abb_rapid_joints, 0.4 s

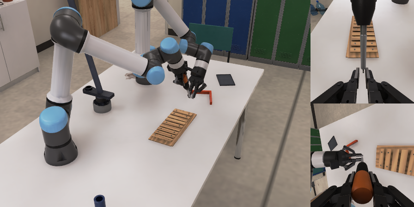R joints 35 14 105 140 65 41, 433 125 222, 4 54 -84, -1 -84 -54, 32. L joints -19 2 138 123 50 63, 439 242 78, -2 -68 -73, -100 3 0, 14. Camera 1014 -1300 1013, -40 76 -52, 89 45 -2
T_ROB_R: MoveAbsJ [34.8,13.8,104.9,140.1,65.3,41.1], vmax, fine, tool0;
T_ROB_R: g_MoveTo 32.4;
T_ROB_L: MoveAbsJ [-18.6,2.3,138.4,122.6,49.9,63.3], vmax, fine, tool0;
T_ROB_L: g_MoveTo 14.0;

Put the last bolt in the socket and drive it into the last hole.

T_ROB_R: MoveAbsJ [34.6,13.3,104.8,139.5,65.1,40.9], vmax, fine, tool0;
T_ROB_R: g_MoveTo 14.7;
T_ROB_L: MoveAbsJ [-19.0,1.9,138.3,121.8,50.0,62.9], vmax, fine, tool0;
